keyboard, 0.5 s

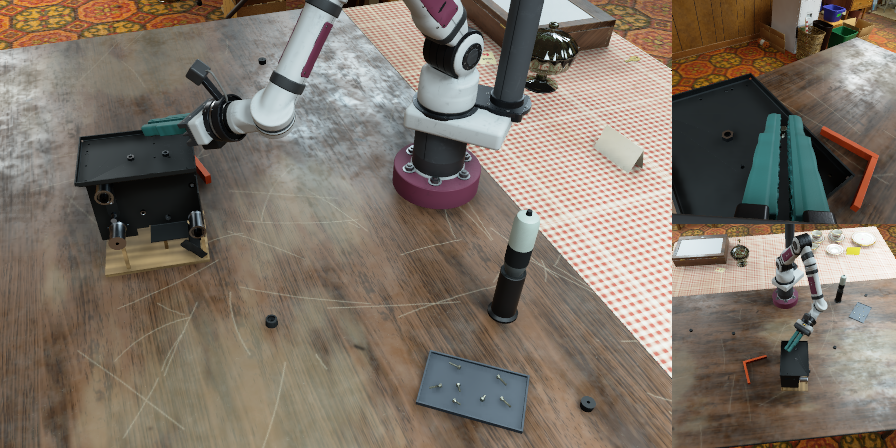R -287 575 886, -84 36 40, 43 -1 90, 6. Camera 795, 1 66 75, 100 -1 0

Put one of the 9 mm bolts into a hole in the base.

> f4 s1 x6
